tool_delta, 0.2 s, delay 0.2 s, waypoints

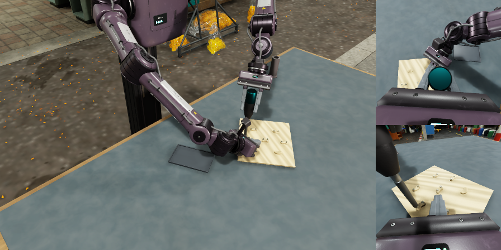R 252 750 807, 71 47 52, 60 -1 -80, 0. L 209 609 832, -20 82 -54, -94 0 35, 35. Base. Camera 772, 0 64 77, 100 1 0

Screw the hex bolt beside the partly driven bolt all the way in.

R492499502501498500500 L500495497500500500465 B500500500
